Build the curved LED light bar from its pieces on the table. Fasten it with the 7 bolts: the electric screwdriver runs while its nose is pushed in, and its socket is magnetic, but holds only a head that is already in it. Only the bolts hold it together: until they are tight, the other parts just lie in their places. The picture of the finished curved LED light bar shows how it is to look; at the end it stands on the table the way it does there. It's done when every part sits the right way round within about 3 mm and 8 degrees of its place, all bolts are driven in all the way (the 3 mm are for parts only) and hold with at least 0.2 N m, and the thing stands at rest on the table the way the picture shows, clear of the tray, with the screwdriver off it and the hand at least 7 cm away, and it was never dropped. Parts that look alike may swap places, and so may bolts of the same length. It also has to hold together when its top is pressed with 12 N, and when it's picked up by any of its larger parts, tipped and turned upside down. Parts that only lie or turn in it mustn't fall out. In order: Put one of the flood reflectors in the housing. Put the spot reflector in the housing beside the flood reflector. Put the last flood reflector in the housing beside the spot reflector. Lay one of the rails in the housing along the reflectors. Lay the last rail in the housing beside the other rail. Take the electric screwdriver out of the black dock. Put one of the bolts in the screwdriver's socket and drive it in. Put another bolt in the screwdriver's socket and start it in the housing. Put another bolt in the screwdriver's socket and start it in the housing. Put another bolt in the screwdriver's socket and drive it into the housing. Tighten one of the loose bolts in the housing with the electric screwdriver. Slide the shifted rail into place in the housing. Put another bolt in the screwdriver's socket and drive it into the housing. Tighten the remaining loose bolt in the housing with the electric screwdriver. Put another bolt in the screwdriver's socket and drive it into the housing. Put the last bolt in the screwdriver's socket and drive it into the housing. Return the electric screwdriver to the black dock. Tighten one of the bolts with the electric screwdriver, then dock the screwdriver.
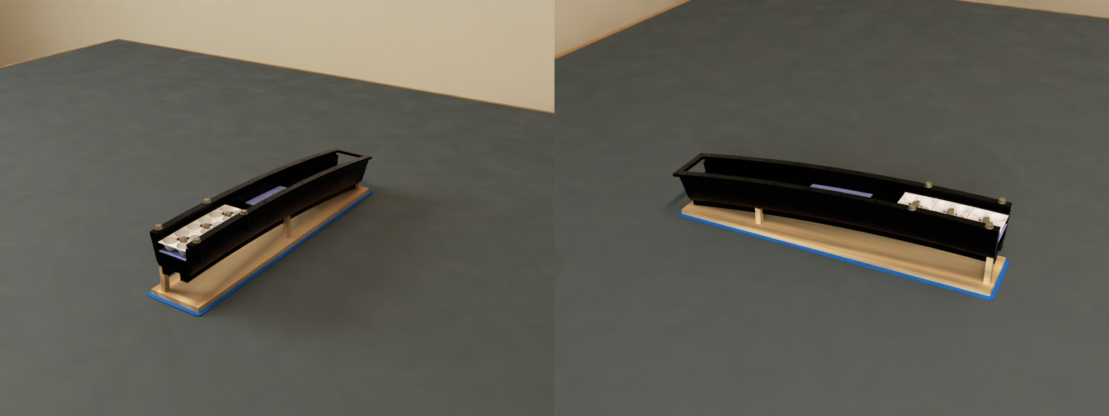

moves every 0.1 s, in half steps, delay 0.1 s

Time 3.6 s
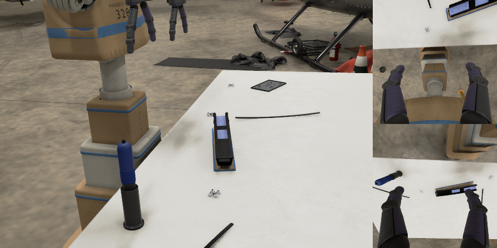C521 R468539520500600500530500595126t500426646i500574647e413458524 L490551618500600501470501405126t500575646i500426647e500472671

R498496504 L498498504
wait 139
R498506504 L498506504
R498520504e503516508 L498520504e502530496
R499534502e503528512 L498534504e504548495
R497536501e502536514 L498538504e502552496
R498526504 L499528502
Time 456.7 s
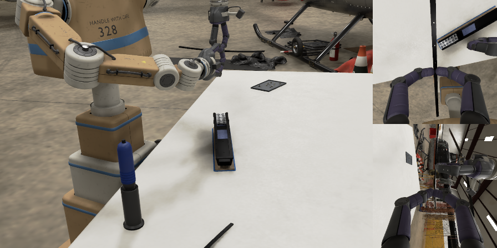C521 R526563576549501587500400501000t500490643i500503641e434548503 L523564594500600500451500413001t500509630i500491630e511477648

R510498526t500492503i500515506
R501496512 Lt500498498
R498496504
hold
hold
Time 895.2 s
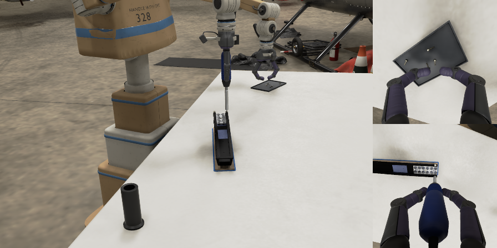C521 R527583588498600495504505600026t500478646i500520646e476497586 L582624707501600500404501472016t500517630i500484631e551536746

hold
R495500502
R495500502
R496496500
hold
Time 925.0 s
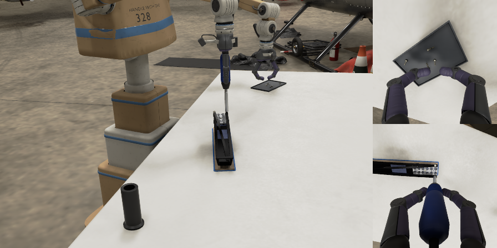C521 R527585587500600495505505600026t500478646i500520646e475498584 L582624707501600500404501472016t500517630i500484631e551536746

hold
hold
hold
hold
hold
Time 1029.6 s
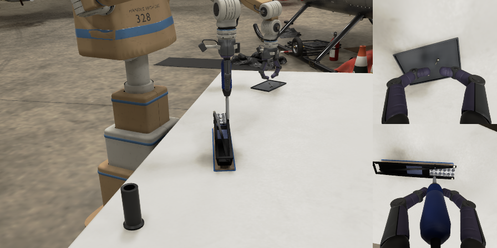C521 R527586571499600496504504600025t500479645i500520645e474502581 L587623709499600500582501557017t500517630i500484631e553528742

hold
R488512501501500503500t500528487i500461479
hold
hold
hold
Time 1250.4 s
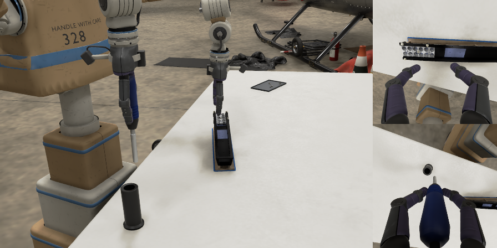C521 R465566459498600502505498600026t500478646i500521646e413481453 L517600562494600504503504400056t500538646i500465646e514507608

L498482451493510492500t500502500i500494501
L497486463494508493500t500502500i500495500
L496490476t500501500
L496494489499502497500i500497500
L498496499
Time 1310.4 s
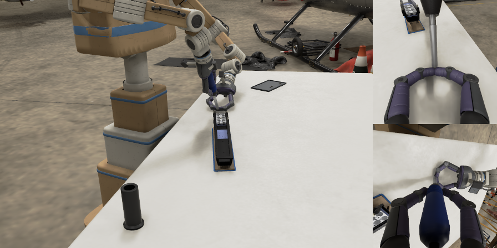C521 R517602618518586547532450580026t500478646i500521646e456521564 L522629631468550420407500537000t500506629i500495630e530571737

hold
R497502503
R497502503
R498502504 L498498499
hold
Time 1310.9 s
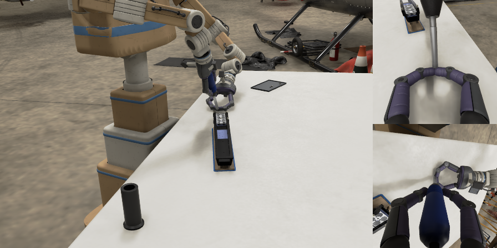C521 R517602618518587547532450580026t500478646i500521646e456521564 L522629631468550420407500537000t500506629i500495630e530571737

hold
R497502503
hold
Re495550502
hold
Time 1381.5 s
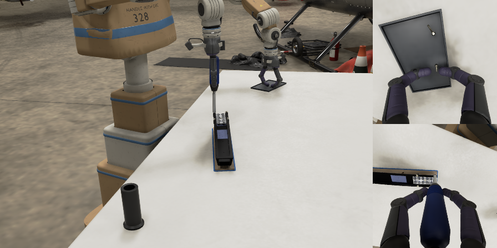C521 R517587586501600500504500600026t500479646i500521646e465507575 L586630699500600500561500420013t500515630i500486631e554527731

R495486502
R495480502e500482509
R496460500
R494442499e496452514
R496440500e498448519
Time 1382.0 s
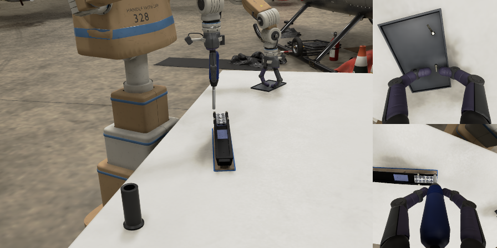C521 R517581586501600500504500600026t500479646i500521646e464502575 L586630699500600500561500420013t500515630i500486631e554527732

R497446501
R499458502e502468521
R497470501
hold
R496494500
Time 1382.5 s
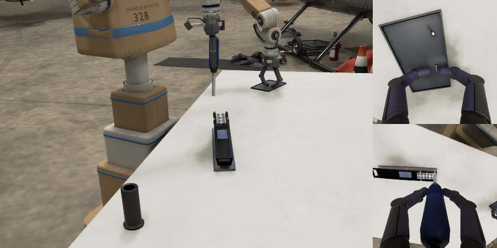C521 R517570587501600500504500600026t500479646i500521646e463491578 L586630699500600500561500420013t500515630i500486631e554526732

R496496500
Ri500476491
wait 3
Ri500476490
L496498500
L496500500500498500500
L498502499
L498502499
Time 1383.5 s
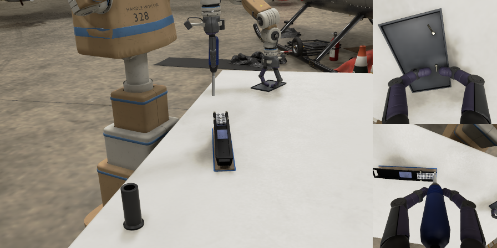C521 R517570587501600500504500600026t500479646i500521646e463491579 L586630699500600500561500421013t500515630i500486631e554527732

hold
hold
hold
hold
hold
Lt500502502
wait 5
Lt500499500i500503498
L497500503502502501500t500497499i500506497
hold
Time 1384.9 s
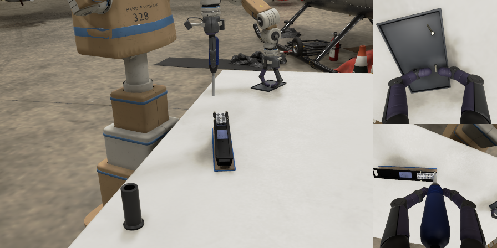C521 R517570586501600500504500600026t500479646i500521646e463491579 L586631699500600500561500421008t500513629i500488629e554527731

L494498504
L497496501500500500500t500499500i500502500
Lt500499500
Lt500498500i500502500
L496496500t500498500
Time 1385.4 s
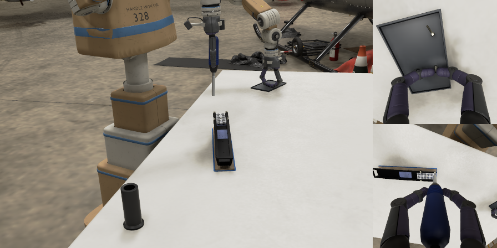C521 R517570587501600500504500600026t500479646i500521646e463491579 L586631699499600500561501420002t500511628i500492628e554527731

hold
Lt500502502i500496503
Lt500503502
Li500496502
hold
hold
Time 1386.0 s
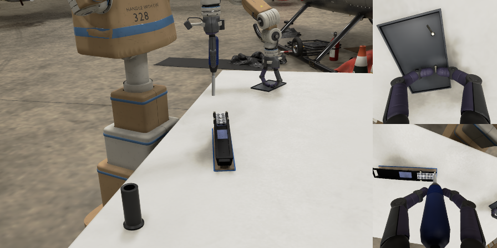C521 R517570586501600500504500600026t500479646i500521646e463491579 L586631699500600500561501420006t500511630i500489631e554527731

Li500499500
L494498499
L493498501t500502501
hold
L495500502t500499500i500502499
Lt500496498i500505497
hold
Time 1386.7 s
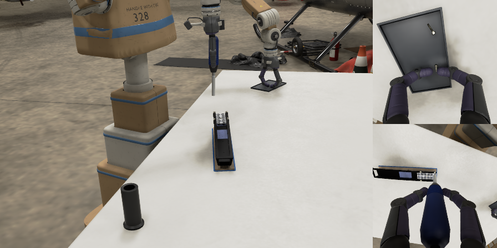C521 R517570586501600500504500600026t500479646i500521646e463491579 L585631699500600500561500420005t500511630i500490630e554527731

hold
Lt500499500i500502500
L497498501t500499500
hold
L497500501t500498500i500502500
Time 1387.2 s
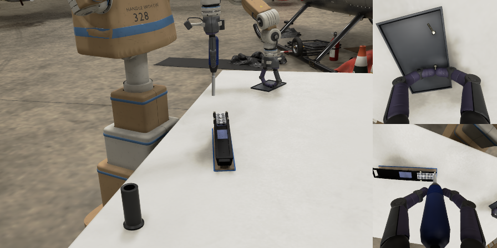C521 R517570587501600500504500600026t500479646i500521646e463491579 L585631699500600500560500420000t500509628i500494628e554527731

hold
hold
Lt500498500i500503499
L495500502500498500500
hold
hold
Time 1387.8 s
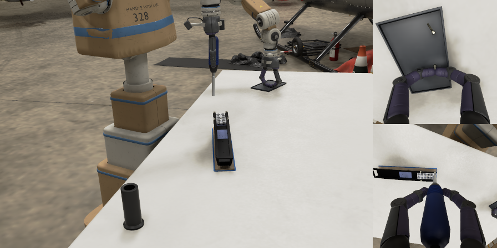C521 R517570586501600500504500600026t500479646i500521646e463491579 L585631699500600500561500421000t500508629i500494629e554527732

hold
Le497520497
hold
L497500503
hold
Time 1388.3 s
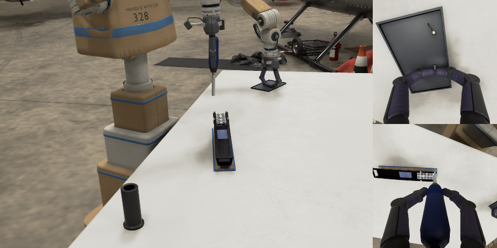C521 R517570586501600500504500600026t500479646i500521646e463491579 L585631699500600500561500421000t500508629i500493629e554529732

Lt500496498i500507496
Lt500491494i500514490
Lt500485490i500522484
L497496503i500522483
L497494503
L497488503
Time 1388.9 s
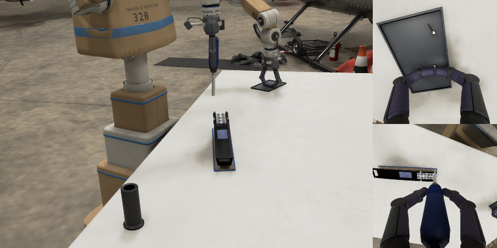C521 R517570586501600500504500600026t500479646i500521646e463491579 L585631699500600500561500421000t500507629i500493629e554529732

L497484501
L497478501
L496478500
L496484500t500488491i500520484
Lt500490493i500517488
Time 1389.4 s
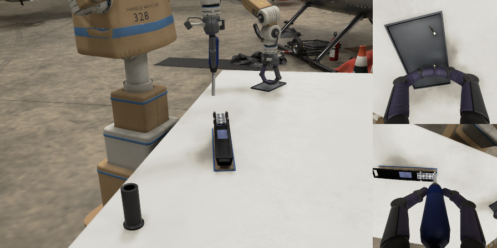C521 R517570587501600500504500600026t500479646i500521646e463491579 L585627699500600500561500421000t500506629i500493630e554527734

Lt500493495i500514491
Lt500495497i500510494
Lt500498498i500507496
Lt500499499i500504497
hold
hold
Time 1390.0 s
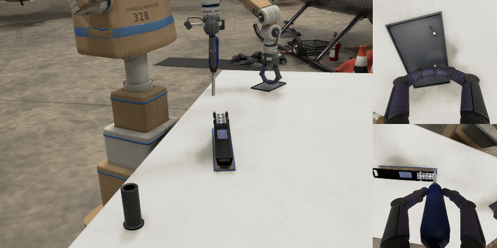C521 R517570587501600500504500600026t500479646i500521646e463491579 L585627699500600500561500421000t500507629i500494630e555526734

Lt500497499i500506497
Lt500496498i500506496
Li500507496
Lt500495498i500508495
Lt500497499i500505497
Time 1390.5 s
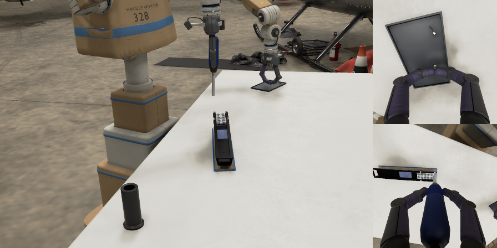C521 R517570587501600500504500600026t500479646i500521646e463491579 L585627699500600500561500421000t500506629i500494630e555526734

Lt500498499
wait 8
Li500504497
hold
hold
hold
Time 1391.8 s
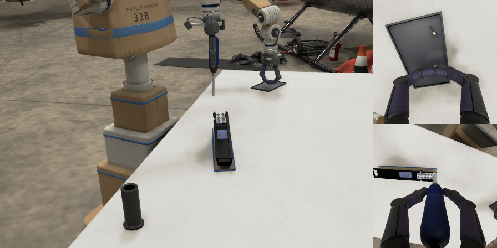C521 R517570587501600500504500600026t500479646i500521646e463491579 L585627699500600500561500421000t500506629i500494630e555526734

hold
hold
hold
hold
hold
hold
hold
hold
hold
hold
hold
hold
hold
hold
hold
hold
hold
hold
hold
hold
Lt500499500
hold
hold
hold
hold
hold
hold
hold
hold
hold
Li500505497
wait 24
L492494494498490499500
L484494486495478502500
L470494473490458507500i500505496
L462494463487442509500
L454494455483430512500
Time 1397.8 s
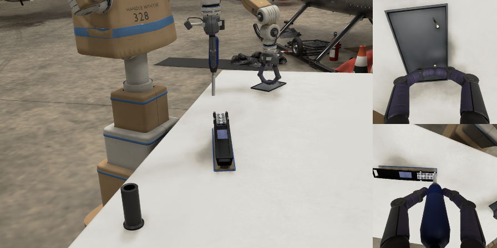C521 R517570587501600500504500600026t500479646i500521646e463491579 L583626696498600496573499431000t500507629i500494630e554527735

L452494456482426516500
L450494455484424521500
L451494454485424524500
L452494452486426526500
L453492454488426527500
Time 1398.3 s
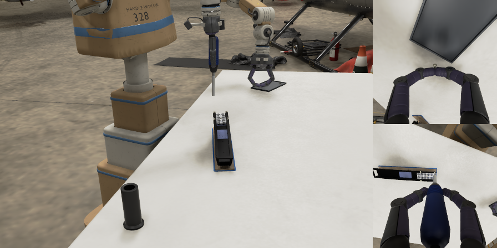C521 R517570587501600500504500600026t500479646i500521646e463491579 L571626684491597479599507490000t500507629i500494630e553533742

L453492454488426532500
L453492454490428533500
L453494454491430535500
L451496454492432538500
L450496455492434542500e489530504
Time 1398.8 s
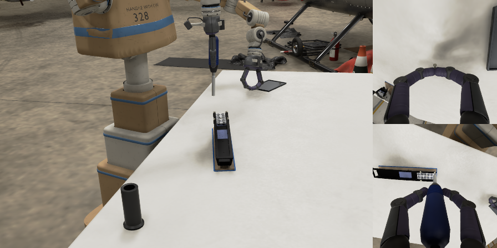C521 R517570587501600500504500600026t500479646i500521646e463491579 L559625672484591462580535549000t500507629i500495630e551541746

L451494454492434542500
L451492454493434545500
L453492454496436549500
R494498504503502497500 L453494453497438551500
R493502510509506495500e491502485 L453496453496440553500
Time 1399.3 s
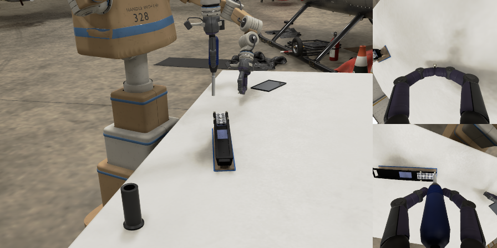C521 R517570587501600500504500600026t500479646i500521646e463492579 L547624659478581446522558578000t500506629i500495630e547550747

R489508519516512494500 L453496453498442554500
R487510529522516490500e473510462 L454496451499444556500
R484514535526518490500 L452496450500446557500
R482512534531520490500 L452494450500448559500
R482514534530520492500 L452496452501452562500
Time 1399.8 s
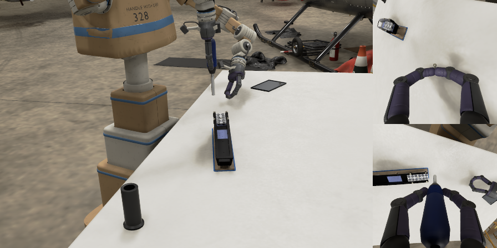C521 R515573593508599514515485598026t500479646i500521646e457494570 L535623646472568432452552571000t500506629i500495630e541560745

R482516534532520493500 L450498451502452564500
R486516535532518493500 L453498454502454564500
R489516534532518493500 L457502459502458563500
R490522537527516495500 L470510473502474545500
R493536541521512498500 L484520486499488522500
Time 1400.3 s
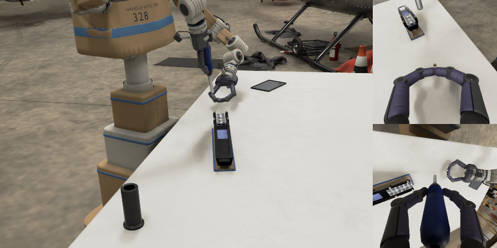C521 R513578602519591537529458586026t500479646i500521646e447506558 L523622633469552421410509542000t500506629i500495630e531572740

R503552543512506499500 L494526495499496506500
R511562543e526540514 L497526501500498500500
R513560539 L499518502e500500491
R508552535e527530519 L499512502
R504544526500500500500 Le505510498
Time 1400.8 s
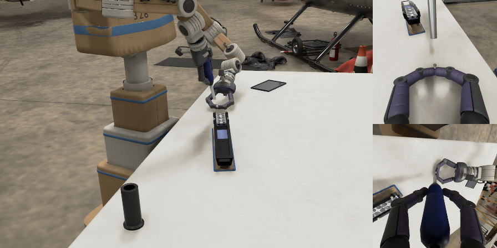C521 R514591612522587545533450580026t500479646i500521646e449517559 L521628631468549419407500537000t500506629i500495630e527573737

R507524519
R501522512
R502508510
L497496501
hold
